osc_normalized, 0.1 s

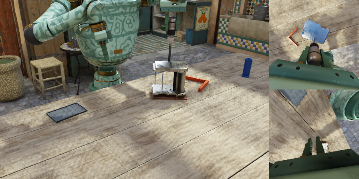R 452 -237 221, 8 20 -98, -92 39 0, 14. L 521 73 325, 0 -1 -100, -49 -87 1, 35. Base. Camera 1397 -736 553, -75 51 -42, 57 82 0

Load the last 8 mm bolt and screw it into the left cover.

[0.000, 0.000, 0.000, 0.000, 0.000, 0.000, 0.75, -0.002, -0.002, -0.016, 0.000, 0.000, 0.000, 0.99, 0.000, 0.000, 0.000]
